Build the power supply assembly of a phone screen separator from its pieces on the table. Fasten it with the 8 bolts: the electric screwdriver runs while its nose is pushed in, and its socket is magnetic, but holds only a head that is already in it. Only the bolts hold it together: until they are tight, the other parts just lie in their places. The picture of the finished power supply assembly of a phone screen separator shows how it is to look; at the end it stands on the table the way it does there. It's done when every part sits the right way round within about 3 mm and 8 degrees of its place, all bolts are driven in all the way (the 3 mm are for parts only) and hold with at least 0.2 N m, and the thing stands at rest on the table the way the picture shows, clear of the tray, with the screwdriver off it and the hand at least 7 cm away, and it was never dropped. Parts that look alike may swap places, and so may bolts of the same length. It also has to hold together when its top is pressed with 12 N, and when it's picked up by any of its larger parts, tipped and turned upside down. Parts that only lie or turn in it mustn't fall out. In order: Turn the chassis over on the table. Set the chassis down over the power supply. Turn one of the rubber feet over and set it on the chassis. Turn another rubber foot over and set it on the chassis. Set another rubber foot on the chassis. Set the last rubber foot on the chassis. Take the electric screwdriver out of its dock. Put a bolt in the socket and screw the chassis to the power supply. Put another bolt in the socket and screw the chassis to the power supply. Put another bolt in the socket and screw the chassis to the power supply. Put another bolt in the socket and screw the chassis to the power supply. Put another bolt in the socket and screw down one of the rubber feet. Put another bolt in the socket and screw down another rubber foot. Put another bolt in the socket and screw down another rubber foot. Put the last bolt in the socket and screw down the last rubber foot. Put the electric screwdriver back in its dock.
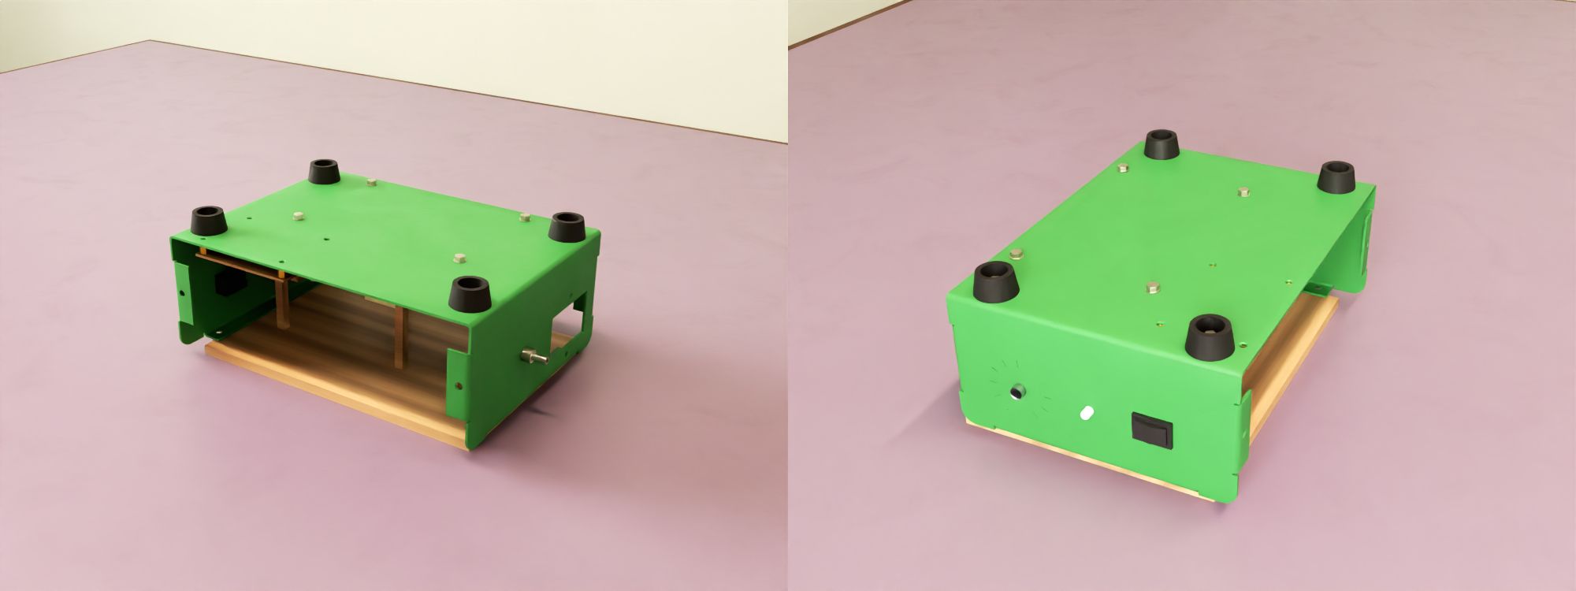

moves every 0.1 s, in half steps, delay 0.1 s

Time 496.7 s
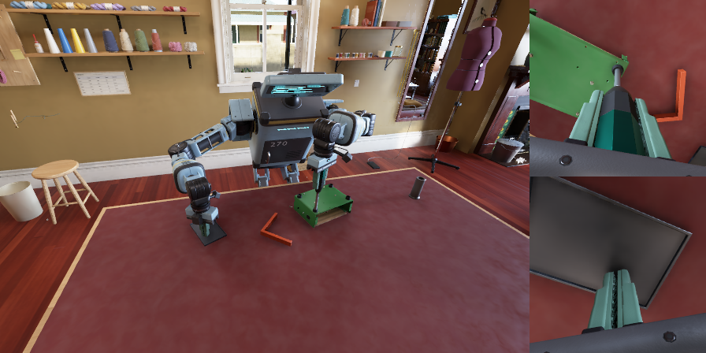C530 R441668423500600499595500468003e407614492 L550620438500600500425500434031e602578494

R513500495 L500508500
R511500496
hold
R502502499500500500514
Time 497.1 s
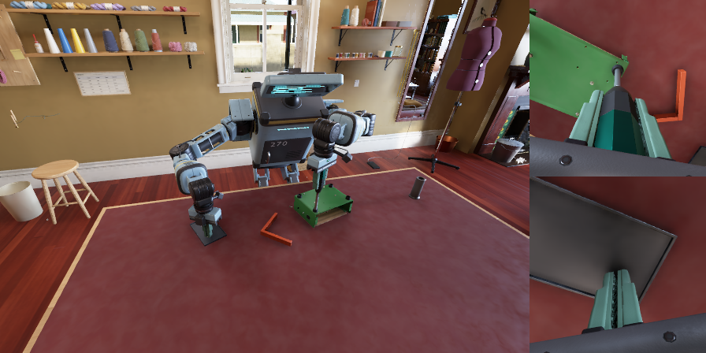C530 R444668422500600499595500468003e408614491 L550620438500600500425500434031e602578494

R500502500500500500507
L500508500
hold
R500500500
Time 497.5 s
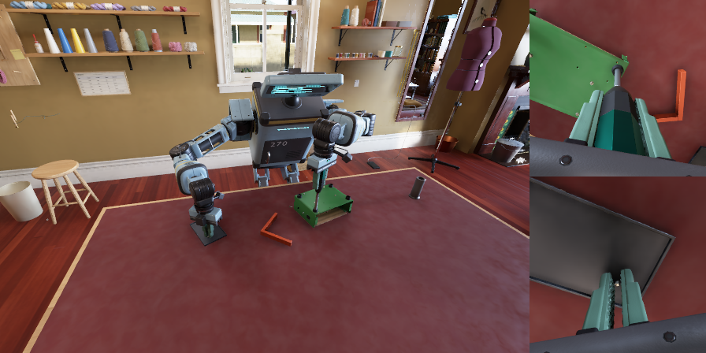C530 R444668422500600499595500468009e408615491 L550620438500600500425500434031e602578494

R500494500500502500500
R500490500500510500500
R497488499500526500500
R496490500500544500500 L500508500
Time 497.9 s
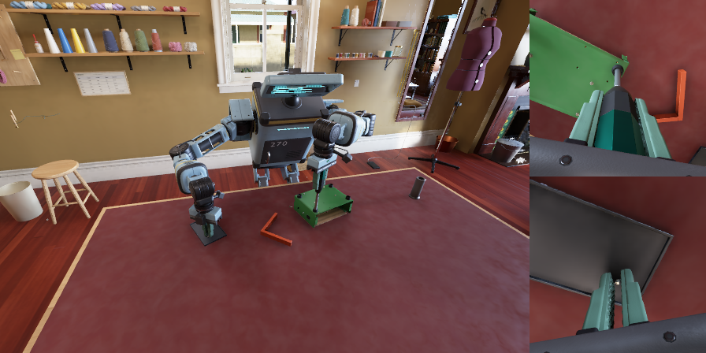C530 R444667423500600499593500462009e408614491 L550620438500600500425500434031e602578494

R495492498500564500500
R495496498500578500500
R495498498500584500500
R495498498501584502500
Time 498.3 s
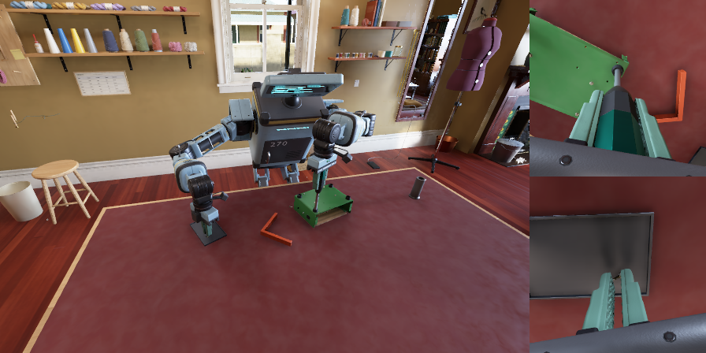C530 R443665422499600499562500422009e408614491 L550620438500600500425500434031e602578494

R493498499501584502500
R493498499500584500500
R493498499500580500500
R495498498500572500500
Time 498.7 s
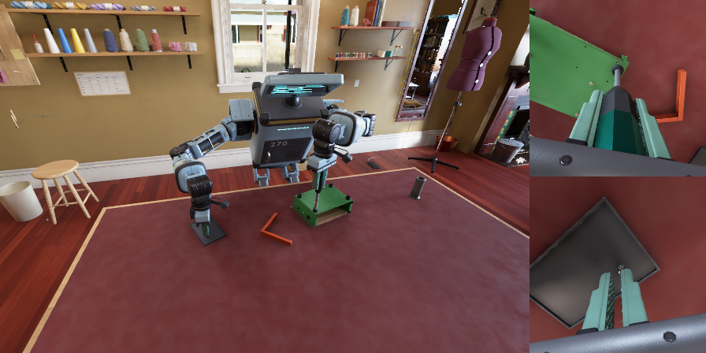C530 R441664422499600500511500401009e408615491 L550620438500600500425500434031e602578494

R497500499500554500500
R497500499500534500500
R499500498500516500500
hold
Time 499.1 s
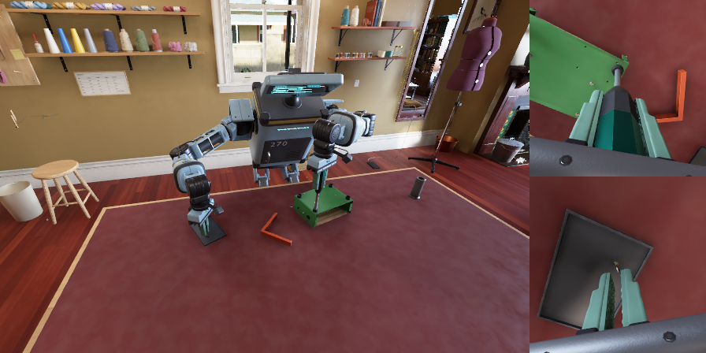C530 R440664422499600501470500405009e408616491 L550620438500600500425500434031e602578494

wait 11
R500502500
hold
hold
R500500500
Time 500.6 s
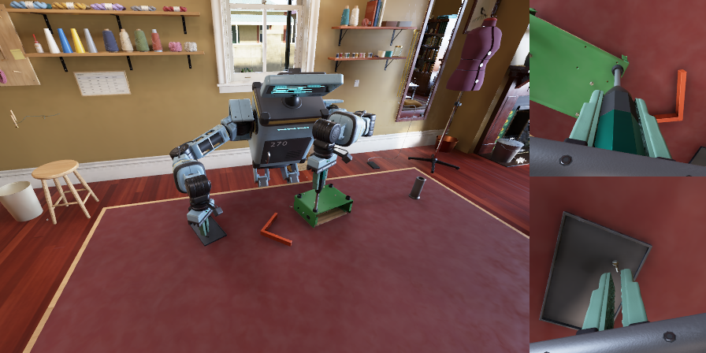C530 R440664422499600501468500405009e408616491 L550620438500600500425500434031e602578494

hold
hold
hold
hold
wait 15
